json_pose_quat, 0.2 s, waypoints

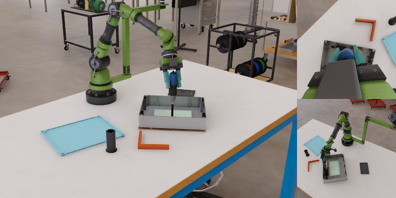R 506 19 215, 41 -23 -88, -50 -87 0, 42. Camera 1523 -1155 803, -65 65 -39, 71 71 0
{"arm": {"position": [0.506, 0.019, 0.215], "rotation": [0.063, 0.938, -0.249, 0.234], "gripper": 0.042}}

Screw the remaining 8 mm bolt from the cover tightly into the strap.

{"arm": {"position": [0.506, 0.019, 0.199], "rotation": [0.063, 0.938, -0.250, 0.233], "gripper": 0.001}}
